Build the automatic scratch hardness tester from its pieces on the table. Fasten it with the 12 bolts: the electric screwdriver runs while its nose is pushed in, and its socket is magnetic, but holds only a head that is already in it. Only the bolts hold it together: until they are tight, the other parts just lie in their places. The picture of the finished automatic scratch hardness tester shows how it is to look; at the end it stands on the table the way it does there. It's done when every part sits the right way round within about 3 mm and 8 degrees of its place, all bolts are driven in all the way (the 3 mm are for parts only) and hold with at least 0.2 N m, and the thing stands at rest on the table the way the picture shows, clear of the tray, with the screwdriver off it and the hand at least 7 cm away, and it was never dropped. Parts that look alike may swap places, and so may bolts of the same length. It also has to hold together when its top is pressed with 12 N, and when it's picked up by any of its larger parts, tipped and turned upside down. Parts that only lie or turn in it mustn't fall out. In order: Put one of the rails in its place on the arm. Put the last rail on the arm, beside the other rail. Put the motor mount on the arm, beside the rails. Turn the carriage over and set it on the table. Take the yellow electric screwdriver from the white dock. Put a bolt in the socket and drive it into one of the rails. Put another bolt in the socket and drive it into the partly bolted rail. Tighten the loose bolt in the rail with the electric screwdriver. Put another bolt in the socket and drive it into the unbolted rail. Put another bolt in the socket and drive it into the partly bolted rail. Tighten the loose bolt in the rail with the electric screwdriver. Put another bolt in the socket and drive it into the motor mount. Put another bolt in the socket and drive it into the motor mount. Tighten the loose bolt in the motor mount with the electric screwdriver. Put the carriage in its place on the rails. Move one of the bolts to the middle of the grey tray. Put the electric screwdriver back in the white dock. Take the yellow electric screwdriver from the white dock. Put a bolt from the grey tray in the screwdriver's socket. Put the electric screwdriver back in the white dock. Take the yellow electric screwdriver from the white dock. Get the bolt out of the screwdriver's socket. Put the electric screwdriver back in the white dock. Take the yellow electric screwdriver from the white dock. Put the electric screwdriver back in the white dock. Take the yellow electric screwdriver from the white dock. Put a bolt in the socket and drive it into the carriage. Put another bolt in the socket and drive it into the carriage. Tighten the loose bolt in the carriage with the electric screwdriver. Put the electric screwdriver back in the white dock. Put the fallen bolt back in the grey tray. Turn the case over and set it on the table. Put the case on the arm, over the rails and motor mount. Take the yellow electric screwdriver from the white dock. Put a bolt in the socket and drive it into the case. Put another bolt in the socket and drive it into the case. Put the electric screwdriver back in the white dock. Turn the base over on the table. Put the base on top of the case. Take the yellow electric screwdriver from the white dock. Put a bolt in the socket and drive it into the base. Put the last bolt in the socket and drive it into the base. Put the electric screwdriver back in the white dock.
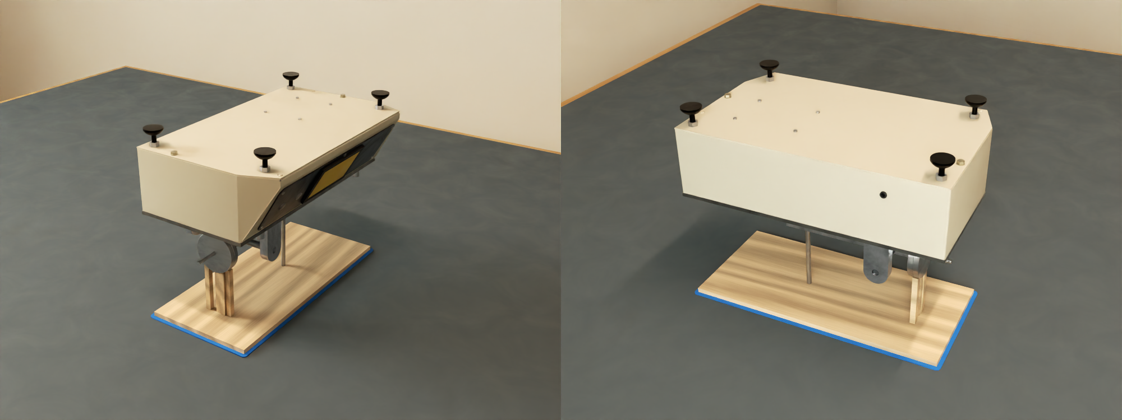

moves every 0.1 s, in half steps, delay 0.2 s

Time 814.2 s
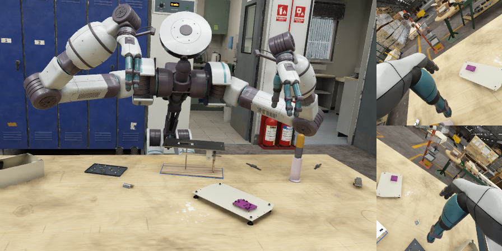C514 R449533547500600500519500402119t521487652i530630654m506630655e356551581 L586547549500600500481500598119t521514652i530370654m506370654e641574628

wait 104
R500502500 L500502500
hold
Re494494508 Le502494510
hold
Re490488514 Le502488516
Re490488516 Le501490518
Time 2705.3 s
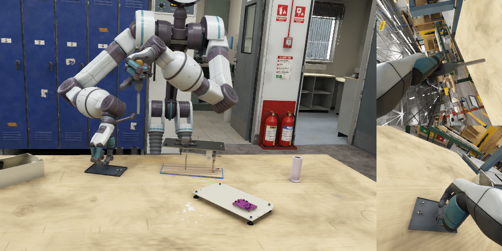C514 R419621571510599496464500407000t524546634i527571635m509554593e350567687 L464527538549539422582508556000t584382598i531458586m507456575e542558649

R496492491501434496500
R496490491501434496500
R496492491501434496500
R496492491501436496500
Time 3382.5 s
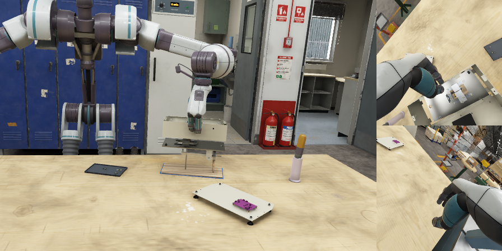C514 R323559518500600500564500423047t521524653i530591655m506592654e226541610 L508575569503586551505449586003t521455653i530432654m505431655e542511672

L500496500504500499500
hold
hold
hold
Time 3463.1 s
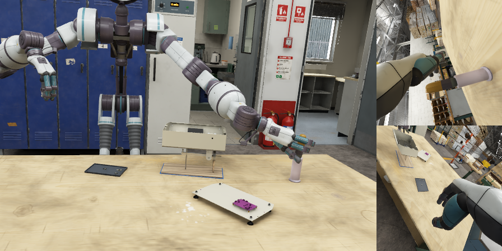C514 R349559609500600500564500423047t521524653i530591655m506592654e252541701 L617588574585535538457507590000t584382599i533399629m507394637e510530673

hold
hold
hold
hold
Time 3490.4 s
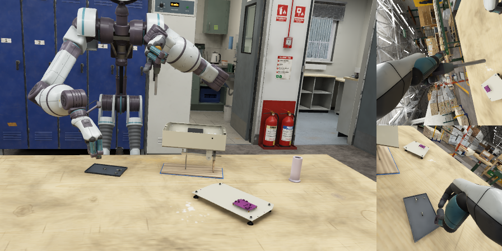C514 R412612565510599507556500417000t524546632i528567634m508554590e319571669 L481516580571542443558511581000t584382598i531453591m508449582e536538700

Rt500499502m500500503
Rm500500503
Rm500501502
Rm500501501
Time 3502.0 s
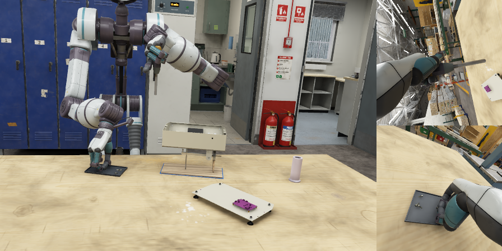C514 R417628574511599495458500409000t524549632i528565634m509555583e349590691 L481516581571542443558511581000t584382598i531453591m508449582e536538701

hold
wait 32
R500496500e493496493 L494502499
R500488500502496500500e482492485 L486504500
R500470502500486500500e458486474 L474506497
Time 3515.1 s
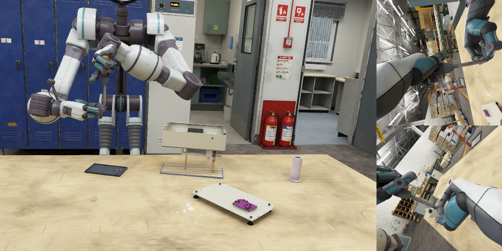C514 R416565584583502556555514418000t524549633i528565635m509555585e327584683 L430528575570542443559511580000t584382598i531454590m508450581e499548677

Ri501494497m500500497
R504498499 Li501500495
R505498497
R503498496t501507496m500501499
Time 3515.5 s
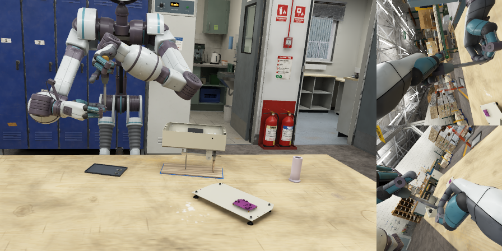C514 R417565585583502556555514418000t524550633i528565635m509555582e327584684 L430528575570542443559511580000t584382598i531454590m508450581e499548677

R501498496i501493496m500501498
R498498498t501508496 L498500502
R496498499m500500498
hold
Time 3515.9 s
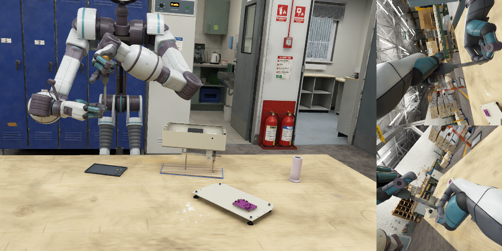C514 R417565584583502556555514418000t524550633i528564635m509556580e327584683 L430528575570542443559511580000t584382598i531454590m508450581e499548677

R498498502
R500498502
R502498502t502508496
hold
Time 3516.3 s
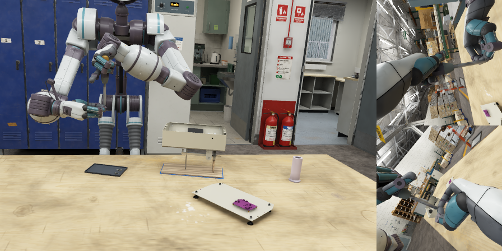C514 R416565584583502556555514418000t524550633i528565635m509556579e327584683 L430528575570542443559511580000t584382598i531454590m508450581e499548677

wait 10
R500496500
R500494500
R500492500
hold
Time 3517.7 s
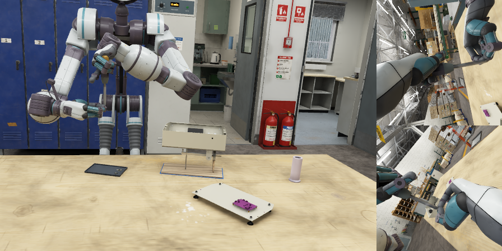C514 R417565584583502556555514418000t524550633i528565635m509556579e327584683 L430528575570542443559511580000t584382598i531454590m508450581e499548677

R500494500
R500494500
R500494500
R500494500t502508495
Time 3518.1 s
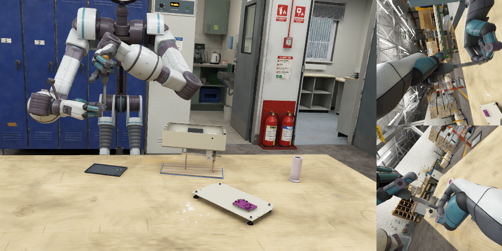C514 R416564584583502556555514418000t524550633i528565635m509556579e327584683 L430528575570543443559511580000t584382598i531454590m507450581e499548677

hold
hold
R500494502
hold
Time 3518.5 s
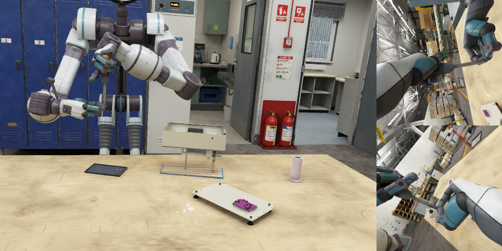C514 R416563584583502556555514418000t524550633i528565635m509556579e327584683 L430528575570543443559512580000t584382598i531454590m507450581e499548677

R500494500t502508496 Li500500495
Rt502505497i501496497
Rt502503498i501497498m500500503
R500496500m500499504
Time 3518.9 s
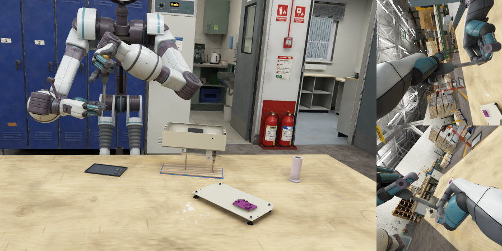C514 R416563584583502556555514418000t524550633i528565635m509556579e327584683 L430528575570543443558512580000t584382598i531454590m507450581e499548677

R500494500m500499505
R500492500t501503498m500499504
hold
hold
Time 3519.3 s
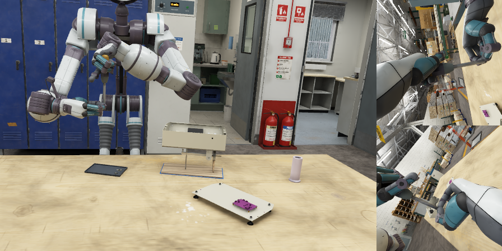C514 R416563584583502556555514418000t524550633i528565635m509555583e326584683 L430528575570543443558512580000t584382598i531454590m507450580e499548677

hold
Rm500500501
Re510502502
Rt501504498
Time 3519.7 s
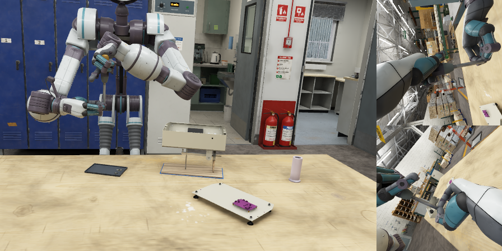C514 R416562584583502556555514418000t524550633i528565636m509554585e326584683 L430527575570543443558512580000t584382598i531454590m507450580e499548677

hold
hold
hold
hold
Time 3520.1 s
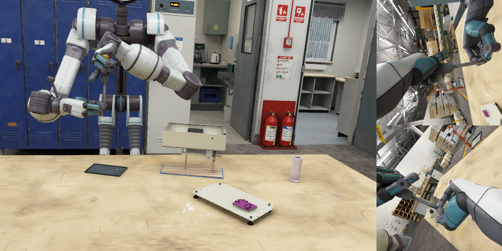C514 R416562584583502556555514418000t524550633i528565636m509554586e328584683 L430527575570543443558512580000t584382598i531454590m507450580e499548677

hold
R502500500m500500499
R502506498m500500498
R502516498m500501497
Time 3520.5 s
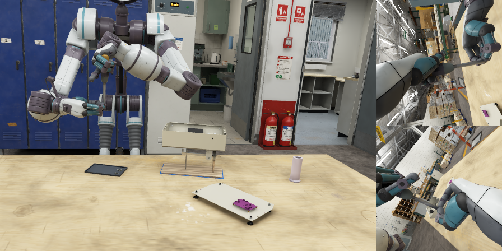C514 R416562584583502556555514418000t524550633i528566636m509554586e328584683 L430527575570543443558512580000t584382598i531454590m507450580e499548677

R502524500t503503499i500497499m500501497
R502532500
R502534500t501502499i500498499
R500524500i500499499m500499502
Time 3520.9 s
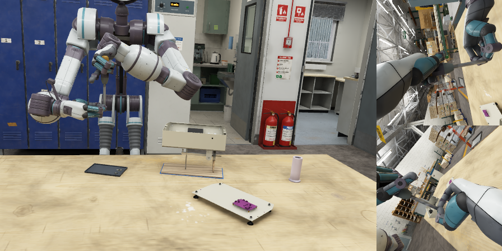C514 R417565584583502556555514418000t524550633i528565635m509555583e328584683 L430529575570542443558511580000t585382598i531454590m507450580e499549677

R500514502
Rm500500503
Rm500500502
R500500500
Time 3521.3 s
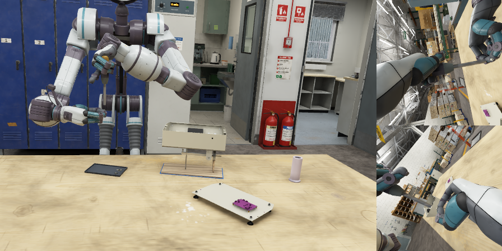C514 R417570584583502556555514418000t524550633i528565636m509554584e329585684 L430528575570542443559511580000t585382598i531454590m507450580e499548677

Rm500500501
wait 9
Ri500498499
hold
hold
hold
Rt500501500
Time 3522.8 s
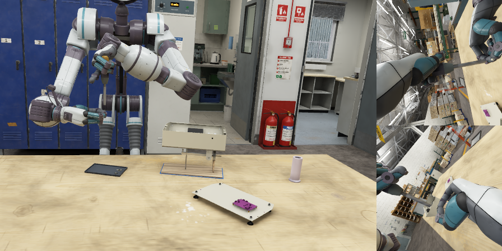C514 R417570584583502556555514418000t525550633i528566636m509555586e329585684 L430528575570542443559511580000t585382598i531454590m507450580e499548677

hold
hold
hold
hold
hold
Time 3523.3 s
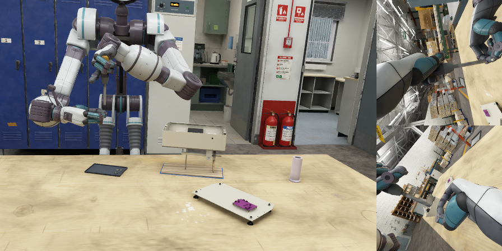C514 R417570584583502556555514418000t524550633i528565636m509555586e329585684 L430528575570542443559511580000t585382598i531454590m507450580e499548677

hold
hold
hold
hold
Rt500501499
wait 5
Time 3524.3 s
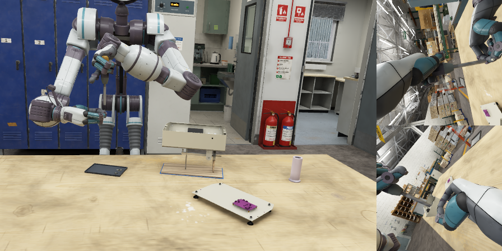C514 R417570584583502556555514418000t524549633i528565636m509555586e329585684 L430528575570542443559511580000t585382598i531454590m507450580e499548677

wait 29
R500498500t500503499i501496498
R500494498
R500488498
R500484498
R500482498
R500482498
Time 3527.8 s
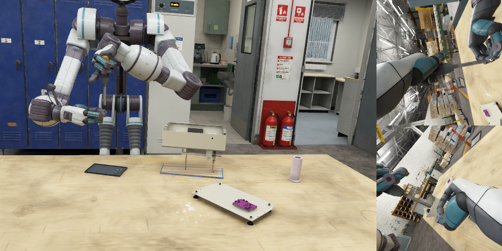C514 R417569584583502556555514418000t524549633i528565636m509555586e329585684 L430528575570542443559511580000t585382598i531454590m507450580e499548677

R500488498
R498492500
R498494500
R500494500
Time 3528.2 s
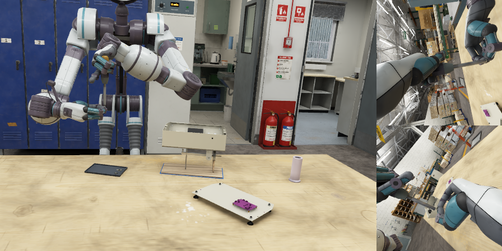C514 R417566583583502556555514418000t524550633i528565636m509555586e329584683 L430528575570542443559511580000t585382598i531454590m507450580e499548677

R500496500
hold
R498498502
R497498504
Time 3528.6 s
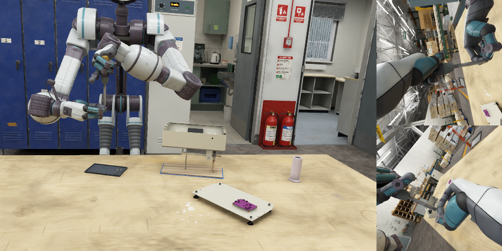C514 R417565583583502556555514418000t524550633i528565636m509555586e329584683 L430528575570542443559511580000t585382598i531454590m507450580e499548677

R497498504t501503499
R499498504
R502498502
R504498501
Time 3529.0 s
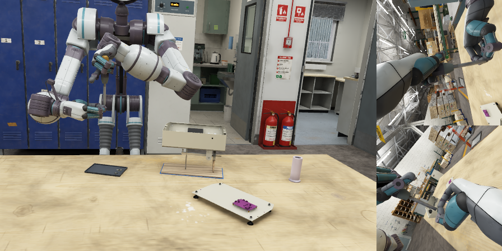C514 R416565584583502556555514418000t523550633i528565636m509555586e328584683 L430528575570542443559511580000t585382598i531454590m507450580e499548677

hold
R502498498t502503499
R501498496
R501498496
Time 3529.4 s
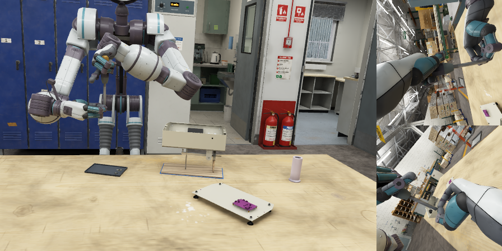C514 R417565584583502556555514418000t523550633i528565636m509555586e329584683 L430528575570542443559511580000t585382598i531454590m507450580e499548677

hold
R498498500
R496498501
R496498501
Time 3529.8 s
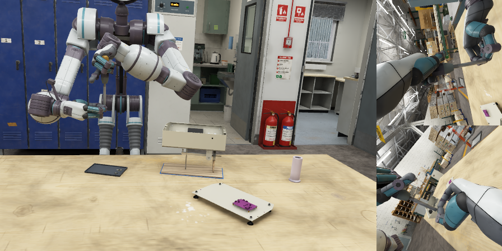C514 R417565583583502556555514418000t523550633i528565636m509555586e329584683 L430528575570542443559511580000t585382598i531454590m507450580e499548677

hold
hold
R502498500
hold
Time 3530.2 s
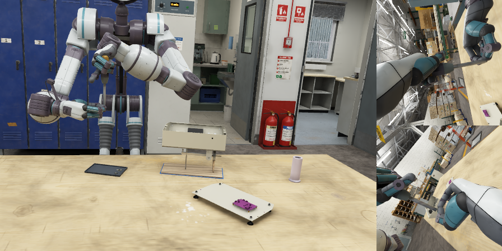C514 R416564583583502556555514418000t523550633i528565636m509555586e329584683 L430528575570543443559511580000t585382598i531454590m507450580e499548677

hold
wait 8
R500496500
R498494500
R498494502
